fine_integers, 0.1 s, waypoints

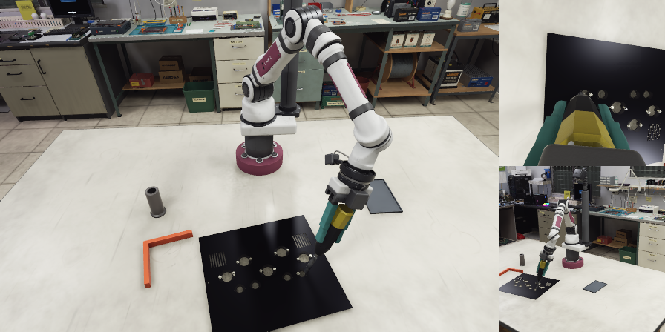R 460 136 135, 25 -28 -93, 19 -93 33, 33. Camera 883 -28 675, -78 -1 -62, 2 100 -3
46025,13611,13508,27926,3300,3098,3309

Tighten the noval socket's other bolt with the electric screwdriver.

45839,14562,13280,27379,3422,3161,39
